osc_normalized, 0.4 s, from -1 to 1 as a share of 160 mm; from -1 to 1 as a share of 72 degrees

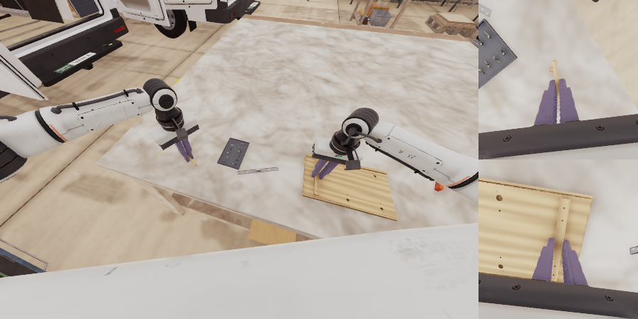R 406 -337 23, 0 0 -100, 39 92 0, 15. L 507 146 69, 0 0 -100, -60 80 0, 6. Base. Camera 141 -7 558, 56 -6 -82, -11 -99 0

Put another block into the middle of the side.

[0.000, 0.000, 0.017, 0.000, 0.000, 0.000, 0.53, 0.000, 0.000, 0.000, 0.000, 0.000, 0.000, 1.00, 0.000, 0.000, 0.000]
